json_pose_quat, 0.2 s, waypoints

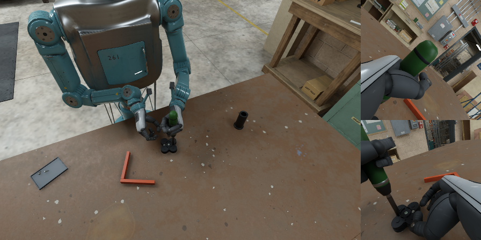R 453 28 50, 57 59 -57, 72 -69 0, 6, tips 18 32 107, 18 62 108, 6 44 74. L 514 10 160, 26 -97 -5, -96 -26 9, 0, tips 35 -64 103, 20 -38 67, 5 -38 66. Base. Camera 893 -102 744, -54 28 -79, 43 90 3
{"right": {"position": [0.453, 0.028, 0.050], "rotation": [0.180, -0.815, -0.350, -0.426], "gripper": 0.006, "thumb": [0.018, 0.032, 0.107], "index": [0.018, 0.062, 0.108], "middle": [0.006, 0.044, 0.074]}, "left": {"position": [0.514, 0.010, 0.160], "rotation": [0.446, 0.593, -0.413, 0.527], "gripper": 0.000, "thumb": [0.035, -0.064, 0.103], "index": [0.020, -0.038, 0.067], "middle": [0.005, -0.038, 0.066]}, "base": [0.000, 0.000, 0.000]}

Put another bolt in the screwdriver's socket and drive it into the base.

{"right": {"position": [0.455, 0.029, 0.048], "rotation": [0.181, -0.815, -0.350, -0.425], "gripper": 0.005, "index": [0.018, 0.061, 0.107]}, "left": {"position": [0.514, 0.010, 0.140], "rotation": [0.465, 0.587, -0.402, 0.527], "thumb": [0.034, -0.065, 0.102], "index": [0.021, -0.046, 0.058], "middle": [0.004, -0.048, 0.058]}, "base": [0.000, 0.001, 0.000]}
